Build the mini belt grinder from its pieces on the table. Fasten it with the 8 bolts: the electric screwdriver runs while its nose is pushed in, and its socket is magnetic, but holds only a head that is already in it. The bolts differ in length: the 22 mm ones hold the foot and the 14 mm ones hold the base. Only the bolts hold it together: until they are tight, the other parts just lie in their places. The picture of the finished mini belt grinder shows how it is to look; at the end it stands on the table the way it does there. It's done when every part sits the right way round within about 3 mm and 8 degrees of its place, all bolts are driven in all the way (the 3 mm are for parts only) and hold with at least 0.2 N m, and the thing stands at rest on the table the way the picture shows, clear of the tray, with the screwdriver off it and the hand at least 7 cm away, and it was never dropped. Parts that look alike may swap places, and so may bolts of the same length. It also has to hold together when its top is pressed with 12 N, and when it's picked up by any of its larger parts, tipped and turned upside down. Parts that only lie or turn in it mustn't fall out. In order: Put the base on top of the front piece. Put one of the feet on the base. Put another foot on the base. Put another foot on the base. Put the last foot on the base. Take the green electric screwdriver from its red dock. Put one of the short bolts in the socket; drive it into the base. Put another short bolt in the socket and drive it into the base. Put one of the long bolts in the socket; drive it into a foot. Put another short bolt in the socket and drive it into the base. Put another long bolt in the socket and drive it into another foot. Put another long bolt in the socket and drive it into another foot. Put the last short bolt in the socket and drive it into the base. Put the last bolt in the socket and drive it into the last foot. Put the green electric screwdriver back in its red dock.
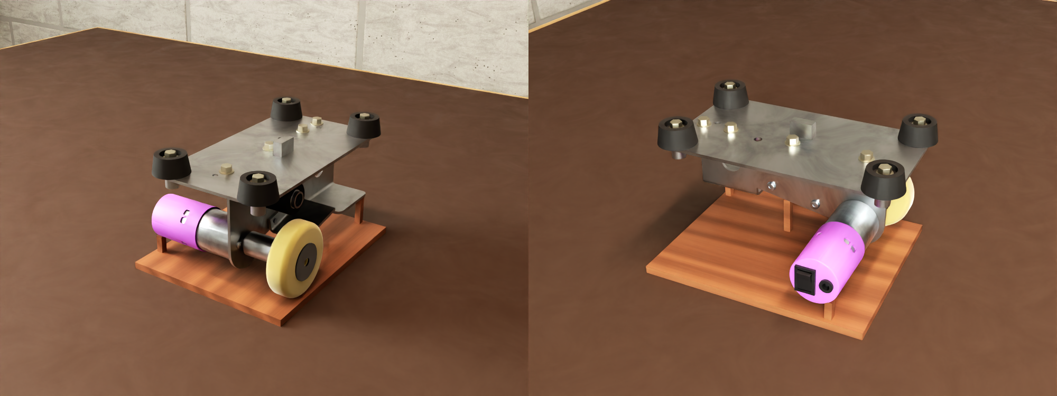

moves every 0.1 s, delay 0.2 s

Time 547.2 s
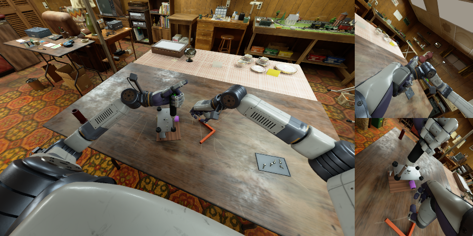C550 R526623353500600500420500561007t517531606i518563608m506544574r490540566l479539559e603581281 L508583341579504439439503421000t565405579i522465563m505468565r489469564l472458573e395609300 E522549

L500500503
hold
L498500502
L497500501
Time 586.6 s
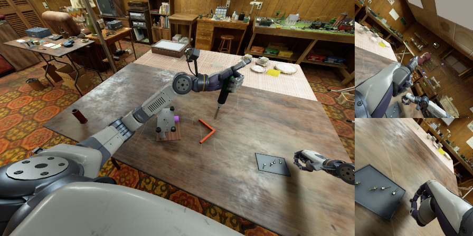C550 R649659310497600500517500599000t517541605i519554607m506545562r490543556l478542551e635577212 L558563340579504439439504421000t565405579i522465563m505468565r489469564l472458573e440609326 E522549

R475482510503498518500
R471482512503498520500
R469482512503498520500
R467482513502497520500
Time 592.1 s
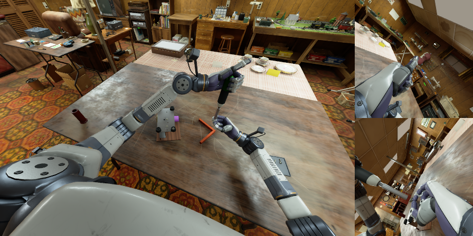C550 R542624350402480501501500600000t517541605i519554608m506545562r490543556l478542551e595624245 L558563340579504439439504421000t565405579i522465563m505468565r489469564l472458573e440609326 E522549

Rt503510495
hold
hold
hold
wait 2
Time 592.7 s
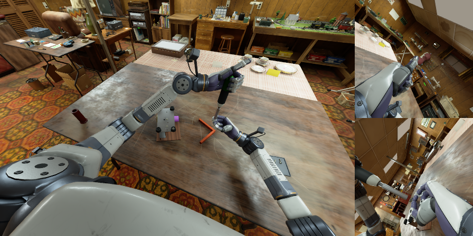C550 R542624350402480501501500600000t518541606i519554608m506545562r490543556l478542551e595624245 L558563340579504439439504421000t565405579i522465563m505468565r489469564l472458573e440609326 E522549

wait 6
Ri503488491
hold
hold
hold
hold
hold
R501499500
R502498499t501510495
R502497499
R502496500
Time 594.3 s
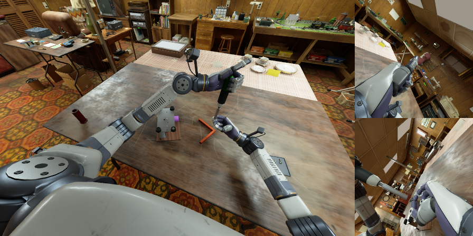C550 R542624350402480501501500600000t518541606i519554608m506545562r490543556l478542551e595624245 L558563340579504439439504421000t565405579i522465563m505468565r489469564l472458573e440609326 E522549

R501495500
R500495500
R500496499
R499496500
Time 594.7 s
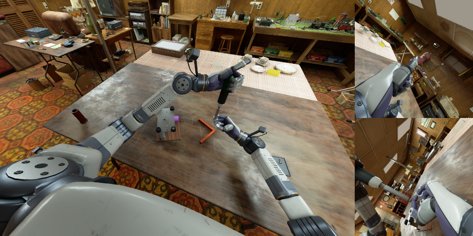C550 R543622350402480501501500600000t518541606i519554608m506545562r490543556l478542551e596624244 L558563340579504439439504421000t565405579i522465563m505468565r489469564l472458573e440609326 E522549

R499495500
R498494501
R499493501
R499493501
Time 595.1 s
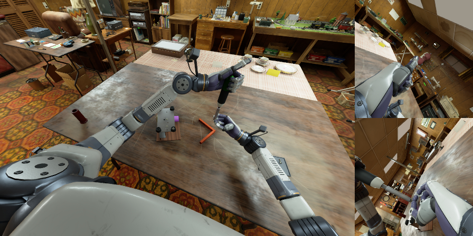C550 R543621350402480501501500600000t518541606i519554608m506545562r490543556l478542551e596624244 L558563340579504439439504421000t565405579i522465563m505468565r489469564l472458573e440609326 E522549

R499494501
R498496500
R498497500
R499497501
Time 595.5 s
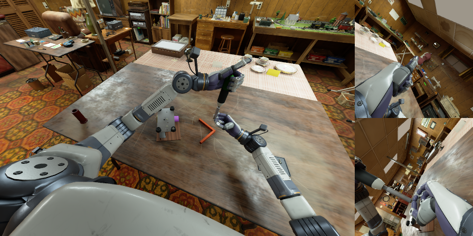C550 R543619351402480501501500600000t517541606i519555608m506545562r490543556l478542551e597623245 L558562340579505439439504421000t565405579i522465563m505468565r489469564l472458573e440608327 E522549

hold
R501498500t503510495
R501498499
R501498498
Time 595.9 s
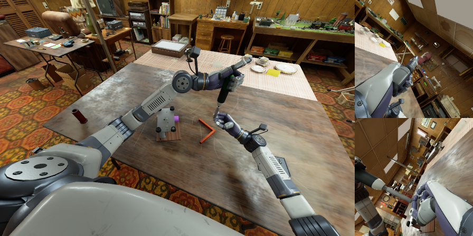C550 R542619351402480501501500600000t517541606i519555608m506545562r490543556l478542551e596623245 L558562340579505440439504421000t565405579i522465563m505468565r489469564l472458573e440608327 E522549

R499499498
R500501498
R500503499
hold
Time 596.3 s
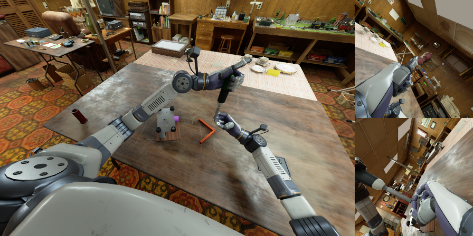C550 R543619351402480501501500600000t517541606i519555608m506545562r490543556l478542551e597623244 L558562340579505439439504421000t565405579i522465563m505468565r489469564l472458573e440608327 E522549

R500500500
hold
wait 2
Ri503488490
hold
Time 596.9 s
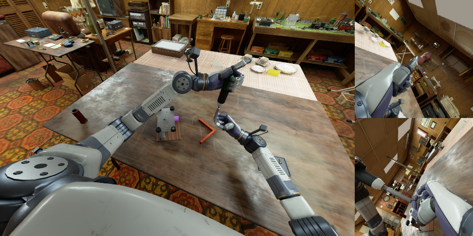C550 R543620350402480501501500600000t517541606i519555608m506545562r490543556l478542551e596624244 L558563340579505439439504421000t565405579i522465563m505468565r489469564l472458573e440608327 E522549

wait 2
R500500500
R500502500
R500505499
R500508499t503509496
R500508499
hold
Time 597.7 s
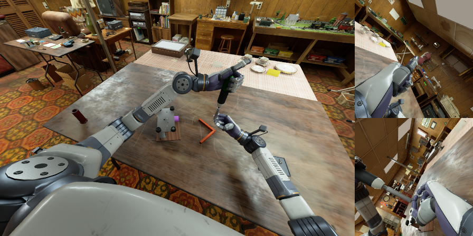C550 R543621350402480501501500600000t518541606i519555608m506545562r490543556l478542551e596624244 L558563340579504439439504421000t565405579i522465563m505468565r489469564l472458573e439609326 E522549

hold
hold
hold
hold
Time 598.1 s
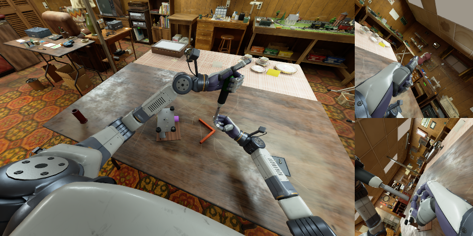C550 R543622350402480501501500600000t518540606i519554608m506545562r490543556l478542551e595624244 L558563340579504439439504421000t565405579i522465563m505468565r489469564l472458573e440609326 E522549

hold
hold
hold
hold
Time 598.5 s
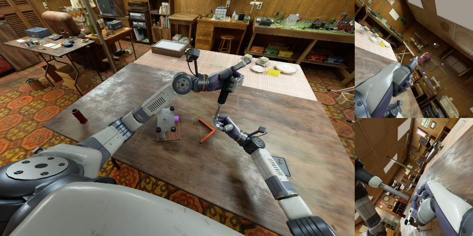C550 R543622350402480501501500600000t518540606i519554608m506545562r490543556l478542551e595624244 L558563340579504439439504421000t565405579i522465563m505468565r489469564l472458573e440609326 E522549

Ri503488490
hold
hold
hold
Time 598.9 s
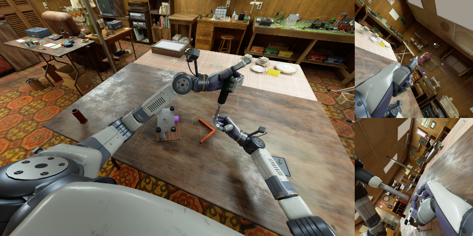C550 R543622350402480501501500600000t518540606i519554608m506545562r490543556l478542551e595624244 L558563340579504439439504421000t565405579i522465563m505468565r489469564l472458573e440609326 E522549

hold
Rt501510495
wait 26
Rt500510495
hold
hold
hold
hold
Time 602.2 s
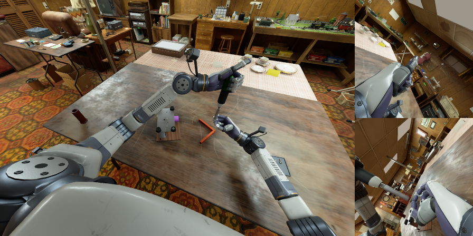C550 R543622350402480501501500600000t518540606i519554608m506545562r490543556l478542551e595624244 L558563340579504439439504421000t565405579i522465563m505468565r489469564l472458573e440609326 E522549

hold
R500499500
R500497500
R500496500
R500496500
R499495500i503487490
R499495501
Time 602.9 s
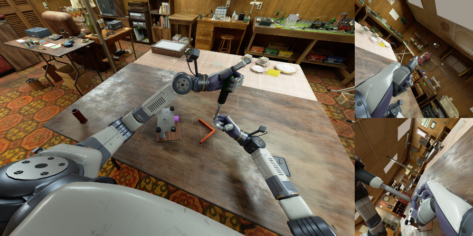C550 R543621350402480501501500600000t518540606i519554608m506545562r490543556l478542551e595624244 L558563340579504439439504421000t565405579i522465563m505468565r489469564l472458573e440609326 E522549

R500495501
R500494501
R500494500
hold
